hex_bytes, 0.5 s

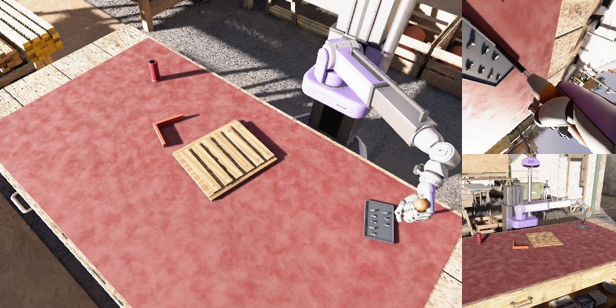R 485 944 529, -93 26 -28, 37 49 -79, 0, tips 36 66 101, 19 31 73, 6 29 74, -8 26 69, -20 27 69. Base. Camera 1092, 0 77 63, 100 0 0

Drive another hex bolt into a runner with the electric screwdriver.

7FA6B17B89325869FBFFF7FE7F48038008008007EF80180080080080080E80D800800800800
